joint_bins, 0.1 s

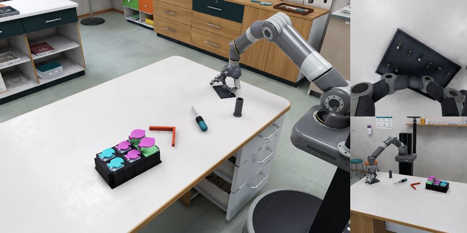R joints 2 53 -26 81 15 60 -48, 684 -197 17, 5 4 -100, 99 -12 4, 0, tips 0 -10 157, 30 115 165, 0 7 160, -30 115 165. Torso joints 681. Base. Camera -129 1197 915, 55 -61 -57, -74 -67 1

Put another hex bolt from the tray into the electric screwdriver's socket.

128 128 128 128 128 128 128 0 128 128 128 128 128 128 128 128 128 128 128 128 128 128 128 128
